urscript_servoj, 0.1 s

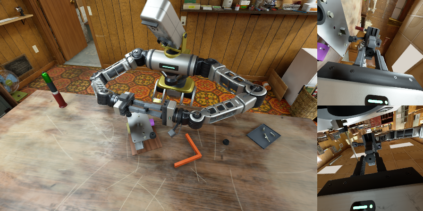R joints 64 43 -59 99 -33 43 -68, 458 -3 188, 0 100 -1, -100 0 0, 28. L joints 94 49 -99 101 9 37 -10, 457 11 189, 2 -100 -1, 0 -1 100, 28. Torso joints 220. Base. Camera 871 215 635, -69 -25 -68, -34 94 -1
servoj([1.1238, 0.7482, -1.0384, 1.7346, -0.5828, 0.7490, -1.1855]) # right
rq_move(189) # right
servoj([1.6419, 0.8495, -1.7317, 1.7614, 0.1546, 0.6539, -0.1725]) # left
rq_move(191) # left
set_torso([0.220])
set_base([0.000, 0.000, 0.0000])

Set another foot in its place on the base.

servoj([1.1263, 0.7484, -1.0386, 1.7350, -0.5828, 0.7488, -1.1830]) # right
rq_move(152) # right
rq_move(214) # left
set_base([0.000, 0.000, -0.0001])
